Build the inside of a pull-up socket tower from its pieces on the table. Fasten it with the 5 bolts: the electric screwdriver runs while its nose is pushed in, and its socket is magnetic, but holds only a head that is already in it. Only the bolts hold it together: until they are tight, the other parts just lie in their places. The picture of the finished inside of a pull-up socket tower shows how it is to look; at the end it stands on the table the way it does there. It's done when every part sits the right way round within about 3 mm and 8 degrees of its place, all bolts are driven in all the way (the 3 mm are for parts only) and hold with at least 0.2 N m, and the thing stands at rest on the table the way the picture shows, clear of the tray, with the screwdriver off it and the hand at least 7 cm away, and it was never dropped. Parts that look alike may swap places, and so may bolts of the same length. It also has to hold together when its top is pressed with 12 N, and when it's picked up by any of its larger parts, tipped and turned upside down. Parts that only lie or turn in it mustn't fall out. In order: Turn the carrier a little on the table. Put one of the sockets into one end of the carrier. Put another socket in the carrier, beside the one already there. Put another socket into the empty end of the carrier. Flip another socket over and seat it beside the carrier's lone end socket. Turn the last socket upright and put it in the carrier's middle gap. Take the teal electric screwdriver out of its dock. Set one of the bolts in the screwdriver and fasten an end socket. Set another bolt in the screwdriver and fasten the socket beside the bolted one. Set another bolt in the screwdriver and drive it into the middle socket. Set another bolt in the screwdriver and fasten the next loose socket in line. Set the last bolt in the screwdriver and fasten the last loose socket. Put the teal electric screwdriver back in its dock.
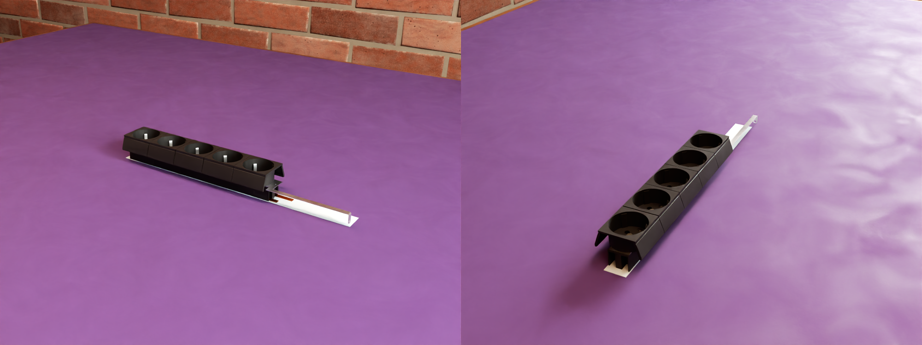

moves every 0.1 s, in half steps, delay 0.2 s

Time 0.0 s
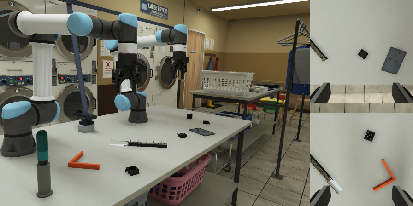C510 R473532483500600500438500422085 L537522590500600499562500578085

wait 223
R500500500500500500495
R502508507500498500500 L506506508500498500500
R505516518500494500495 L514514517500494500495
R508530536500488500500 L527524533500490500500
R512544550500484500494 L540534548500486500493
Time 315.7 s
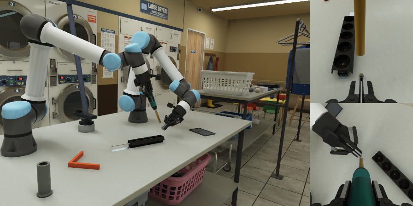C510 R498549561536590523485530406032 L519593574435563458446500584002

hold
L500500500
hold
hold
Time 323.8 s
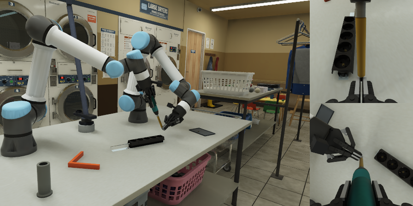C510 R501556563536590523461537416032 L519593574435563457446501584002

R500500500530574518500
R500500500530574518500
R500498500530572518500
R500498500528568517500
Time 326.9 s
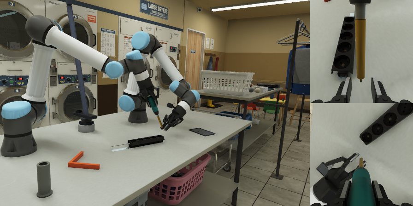C510 R501556563537590524407534516032 L518593574435562457446501584030

R494490494498498501500 L484500483502500499507
R488486484494492505500 L472500468502500499500
R485484474491482508500 L463500457501500496507
R478486464486472510500 L458500452502500494500
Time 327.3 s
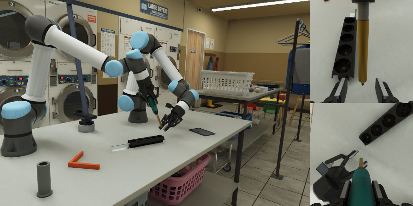C510 R500555562536590523407533514032 L516593571435564458446500584043

R474488454483464514500 L458500452504500495506
R471492451480460517500 L456500451504500495500
R470496453478460518500 L456498451502498494507
R468502455478458518500 L457498449502498494500
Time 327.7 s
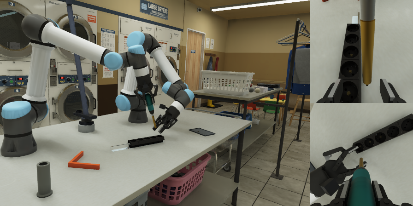C510 R495553554523595520404525490032 L507593561437567460446500584056

R469508459478460518500 L458502452
R471512464480462517500 L462510459501500496500
R475518472483468514500 L470518468501500496497
R483524480489480509500 L481530480
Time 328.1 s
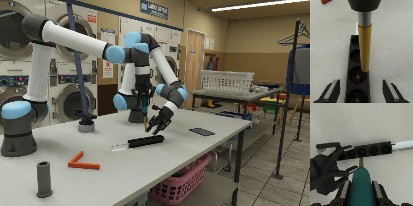C510 R488554544506599508410509458032 L498594550439570461446500584062

R491526489492488506500 L489538488498498499494
R497520495 L493536496
R500512500 L496528499
R500506500 L500518500
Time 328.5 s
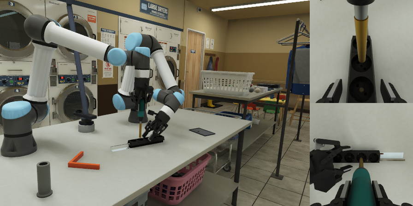C510 R485559540499600501416500445032 L494600546441571461446501584056

L500506500500500500486
L500502500
hold
hold
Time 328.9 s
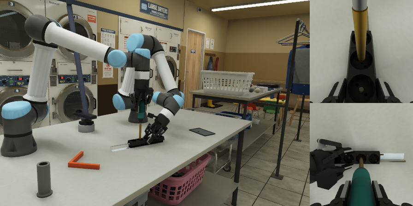C510 R485560540499600501416500445032 L494603546441570461446501584045

L500502500500500500496
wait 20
R500502500
R500506500
R500510500
R500510500
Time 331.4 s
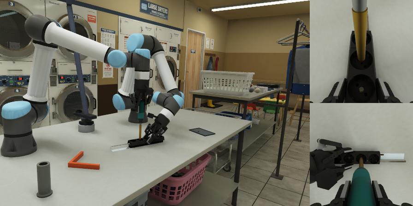C510 R485561540499600501416500445032 L494603546441570461446501584045

R500508500
R500508500
R500508500
R500510500
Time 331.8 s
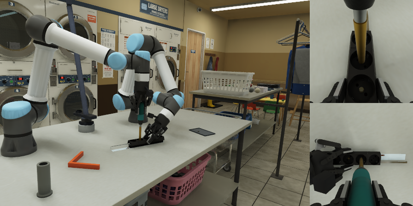C510 R485563540500600501416500445032 L494603546441570461446501584045

R500510500
R500498500 L500500500
hold
hold
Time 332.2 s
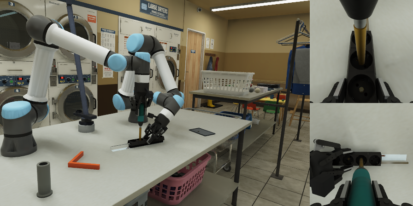C510 R485565540499600501416500445032 L494603546441570461446501584045

hold
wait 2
R500502500
R500506500
R500508500
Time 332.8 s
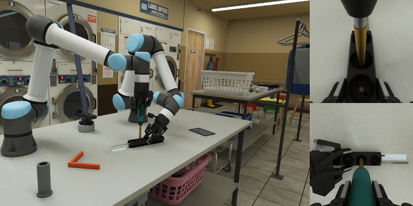C510 R485564540499600501416500445032 L494603546441570461446501584045

R500508500
R500508500
R500508500
R500508500
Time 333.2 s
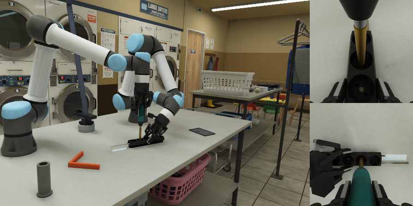C510 R485565540499600501416500445032 L494603546441570461446501584045

R500508500
R500508500
R498510499
hold
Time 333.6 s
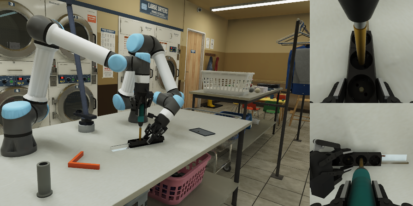C510 R486565540499600501416500445032 L494603546441570461446501584045

hold
hold
R500508500
R500510500
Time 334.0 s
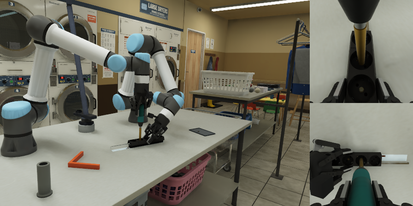C510 R485566540500600501416500445032 L494603546441570461446501584045

hold
hold
hold
hold
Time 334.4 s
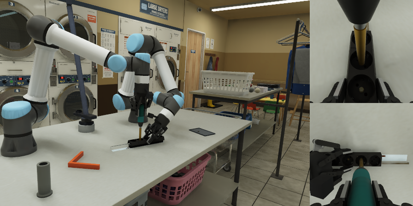C510 R485566540499600501416500445032 L494603546441570461446501584045

hold
hold
R500510500
hold
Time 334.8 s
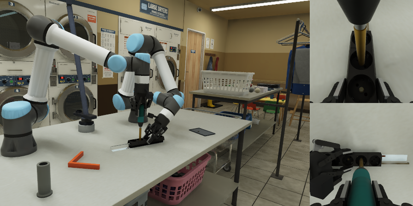C510 R485566540499600501416500445032 L494603546441570461446501584045

hold
hold
hold
hold
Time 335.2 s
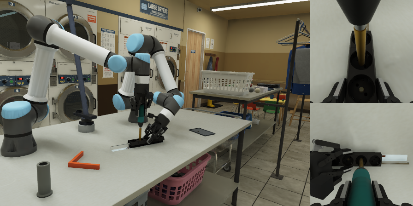C510 R485566540499600501416500445032 L494603546441570461446501584045

hold
hold
hold
R500510500
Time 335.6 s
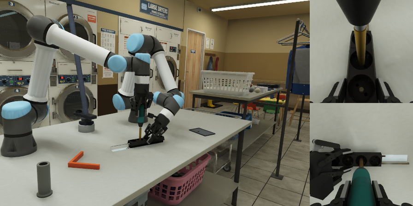C510 R485566540499600501416500445032 L494603546441570461446501584045

hold
hold
hold
hold
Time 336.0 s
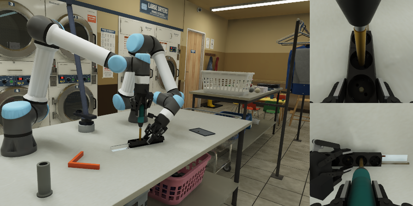C510 R485566540499600501416500445032 L494603546441570461446501584045

hold
hold
hold
hold
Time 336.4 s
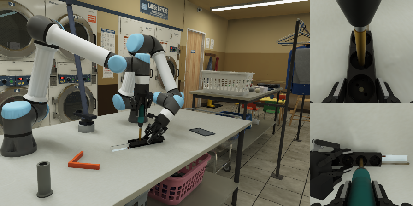C510 R485566540499600501417500445032 L494603546441570461446501584045

hold
hold
hold
hold
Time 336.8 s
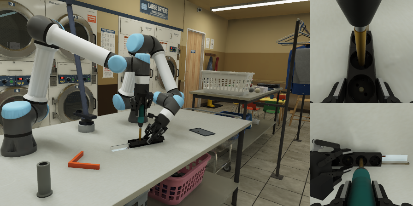C510 R485566540499600501416500445032 L494603546441570461446501584045

hold
hold
hold
hold
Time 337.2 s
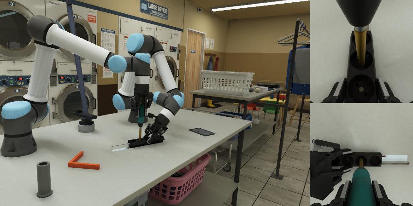C510 R485566540499600501416500445032 L494603546441570461446501584045

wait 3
R500504500
R500496500
R500484500
R500470500
R500446500
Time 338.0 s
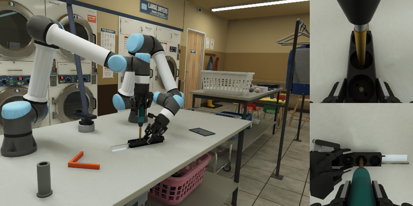C510 R485565540499600501416500445032 L494603546441570461446501584045

R500436500
R500448500
R500466500
R500484500
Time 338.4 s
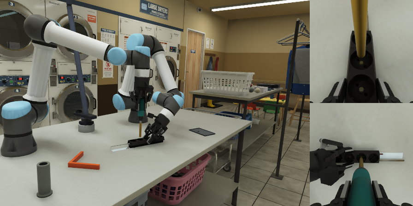C510 R485556540500600501416500445032 L494603546441570461446501584045

hold
hold
hold
hold
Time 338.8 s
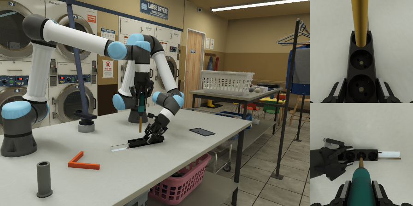C510 R485552540499600501416500445032 L494603546441570461446501584045

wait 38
L500500500500500500514
L500500500500500500513
hold
hold
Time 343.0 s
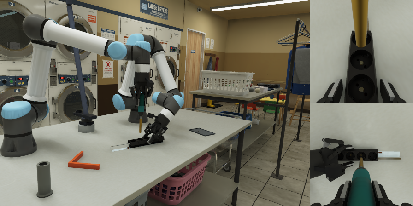C510 R485552540499600501416500445032 L494603546441570461446501584060

L500498500500500500504
L503492503
L509482505
L517470512499502498497
